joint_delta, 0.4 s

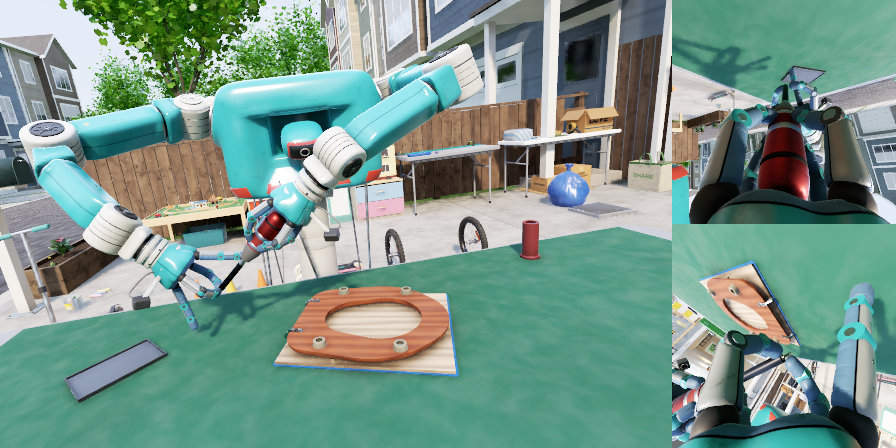R joints 61 65 -88 98 -47 39 5, 410 -201 115, -7 70 -71, -99 -10 -1, 9, tips 0 -11 111, 85 0 118, 0 11 111, -84 0 118. L joints 88 25 -96 83 -40 30 60, 424 -109 206, -16 -74 -65, 90 16 -41, 24, tips 0 19 121, 18 0 122, 0 -18 122, -19 0 122. Torso joints 496. Base. Camera 1055 -23 382, -96 8 -25, 12 99 -12

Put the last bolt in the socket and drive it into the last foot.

R498529511507511521488507t500497500i509500493m500504500r490500492 L518536504519489534472486t500474483i464499471m498536470r536499470 B500500500
